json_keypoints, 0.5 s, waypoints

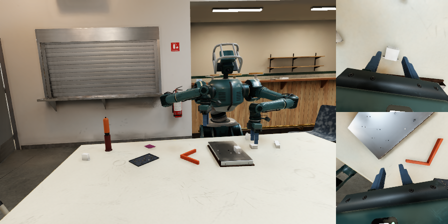R 399 -261 172, 0 0 -100, 87 -50 0, 37. L 428 42 51, -1 0 -100, 99 -16 -1, 57. Base. Camera 1568 -572 467, -98 6 -18, 7 100 -4
{"right": {"points": [398.7, -260.7, 291.6, 374.2, -246.3, 171.6, 424.0, -274.9, 171.7]}, "left": {"points": [428.7, 42.6, 170.7, 466.2, 36.3, 50.5, 389.8, 48.7, 50.9]}, "base": [0.0, 0.0, 0.000]}

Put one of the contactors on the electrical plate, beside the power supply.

{"right": {"points": [398.6, -260.9, 291.0, 374.1, -246.5, 170.9, 423.8, -275.1, 171.1]}, "left": {"points": [428.7, 44.6, 138.7, 466.3, 38.3, 18.6, 390.0, 50.6, 18.9]}, "base": [-0.1, 0.1, 0.000]}
